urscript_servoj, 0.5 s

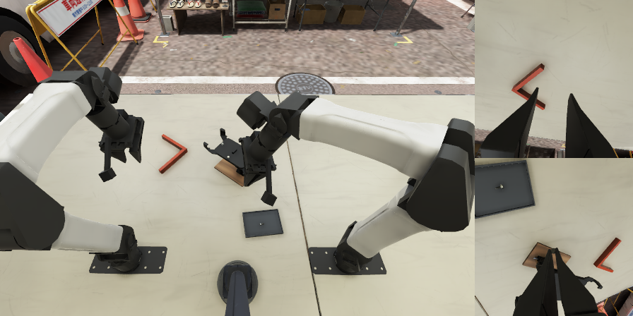R joints 49 -2 104 58 81 40, 223 -26 141, 10 36 -93, -20 92 34, 6. L joints -1 -13 107 72 89 -1, 288 304 159, 25 -1 -97, 0 100 -1, 40. Camera -85 0 639, 62 0 -78, 0 -100 0
servoj([0.8580, -0.0336, 1.8181, 1.0055, 1.4052, 0.7028]) # right
rq_move(235) # right
servoj([-0.0231, -0.2279, 1.8625, 1.2526, 1.5579, -0.0198]) # left
rq_move(118) # left

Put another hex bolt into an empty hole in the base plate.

servoj([0.6830, 0.1941, 1.4943, 1.2169, 1.2106, 1.0788]) # right
rq_move(255) # right
